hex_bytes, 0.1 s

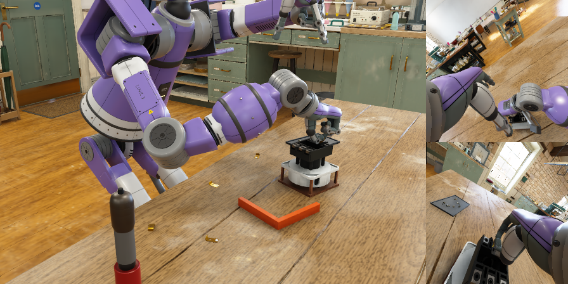R 283 386 1015, 21 97 15, 83 -25 50, 0, tips 18 41 105, 19 53 107, 7 45 63, -10 43 56. L 197 121 984, 0 100 0, -82 0 58, 72, tips 15 12 123, 15 -105 124, 6 -44 74, -10 -40 66. Base. Camera 1254, 0 36 93, 100 0 0

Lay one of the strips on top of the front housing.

8068027FA82C8037FDFFF80080080080080080080080080080080080080080080080080080041A800800800800800800800800800800800800800800800
